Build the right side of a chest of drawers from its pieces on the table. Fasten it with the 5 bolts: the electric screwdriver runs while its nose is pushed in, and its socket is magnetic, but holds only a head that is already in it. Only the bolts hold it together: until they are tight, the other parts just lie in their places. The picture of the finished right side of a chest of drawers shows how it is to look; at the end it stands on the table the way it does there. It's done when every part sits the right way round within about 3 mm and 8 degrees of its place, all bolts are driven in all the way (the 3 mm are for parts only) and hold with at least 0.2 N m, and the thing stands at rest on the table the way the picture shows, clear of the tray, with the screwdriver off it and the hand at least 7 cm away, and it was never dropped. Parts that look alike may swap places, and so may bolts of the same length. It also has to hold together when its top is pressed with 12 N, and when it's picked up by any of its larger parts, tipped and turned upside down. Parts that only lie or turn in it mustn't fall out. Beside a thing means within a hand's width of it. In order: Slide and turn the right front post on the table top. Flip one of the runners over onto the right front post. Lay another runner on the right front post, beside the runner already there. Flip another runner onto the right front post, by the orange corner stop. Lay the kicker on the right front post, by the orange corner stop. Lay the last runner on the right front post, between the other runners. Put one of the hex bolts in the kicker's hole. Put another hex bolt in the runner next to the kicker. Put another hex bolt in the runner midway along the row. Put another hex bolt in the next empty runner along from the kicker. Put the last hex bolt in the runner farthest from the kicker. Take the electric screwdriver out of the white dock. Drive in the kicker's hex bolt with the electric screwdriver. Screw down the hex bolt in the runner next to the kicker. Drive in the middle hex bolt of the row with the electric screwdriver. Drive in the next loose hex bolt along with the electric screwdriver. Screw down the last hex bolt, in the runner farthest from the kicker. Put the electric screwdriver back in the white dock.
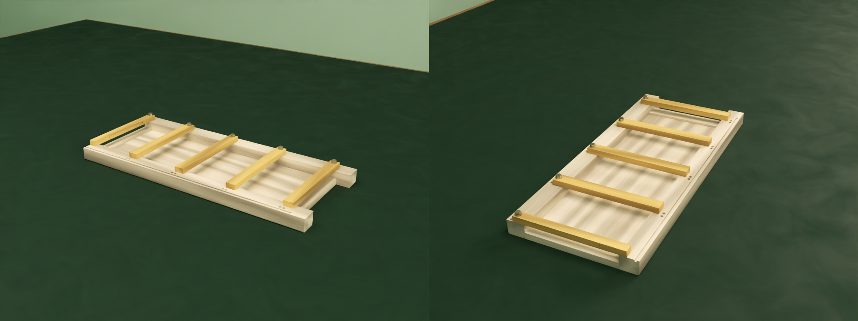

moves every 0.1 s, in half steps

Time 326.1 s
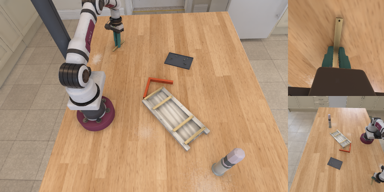C555 R448681474489598486582501443011

R506464498
R534460484500498498500
R564468466
R580478450498498498500
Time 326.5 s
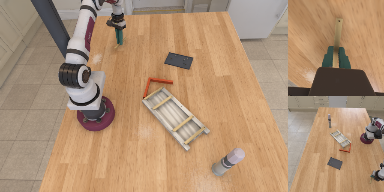C555 R453675472490599487583501444011

R582486443
R584490439
R584490437496502498500
R578492434496504498500
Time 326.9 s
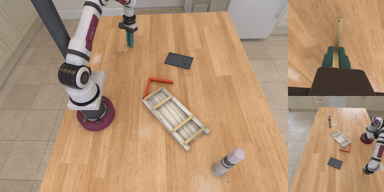C555 R472672458490599486583500444011

R574496430496506500500
R570498426496506500500
R568496422496506500500
R565494418496508500500
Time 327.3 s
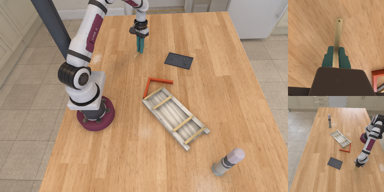C555 R487671444489598486580500441011

R563494416496510500500
R561494416496510500500
R557496416496508500500
R555496414496510500500
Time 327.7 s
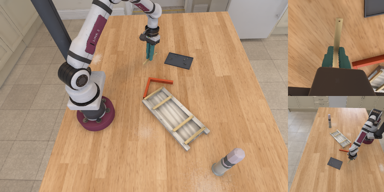C555 R500669427487598485576500435011

R553494412496510500500
R549494410498510500500
R545498408498510500500
R541500406498512500500
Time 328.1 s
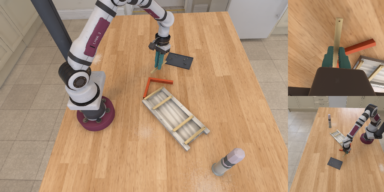C555 R510668408486598486571501430011

R537500404498512500500
R535500402498512500500
R531502400498510500500
R525502400498510498500
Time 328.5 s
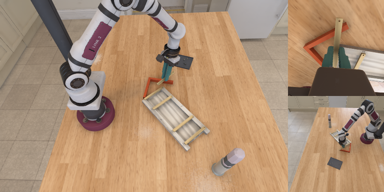C555 R518669388484598488565501424011

R521502402498510498500
R519502400498510498500
R513504396500508498500
R509506396500506498500
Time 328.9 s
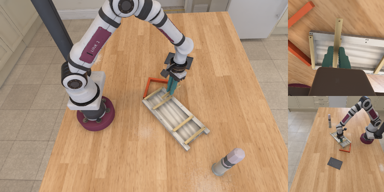C555 R521669368485598490559501420011

R503510400498506498500
R497514414498502500500
R494520428
R496524452
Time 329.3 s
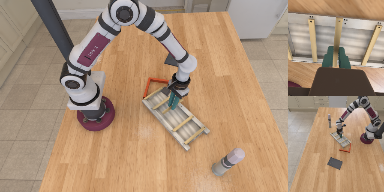C555 R521672350485598491558502418011

R498526474
R500518490
hold
hold
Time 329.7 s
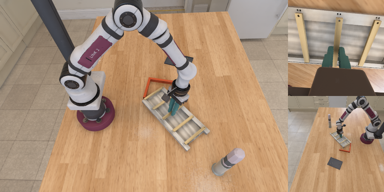C555 R521675346485598490558501418011

hold
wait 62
R500504500
R500506502
R500506502
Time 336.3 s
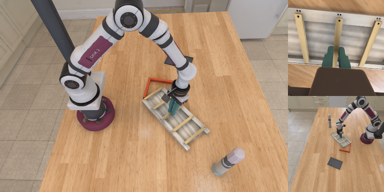C555 R521676347485598490558501418011

R500504500
R500504500
R500504500
R498506500500500500514
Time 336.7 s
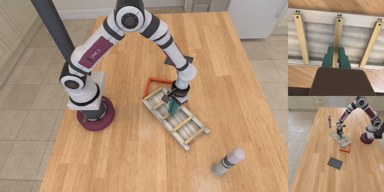C555 R521677347485598490558501418011

R498504498500500500513
hold
R500502500
hold
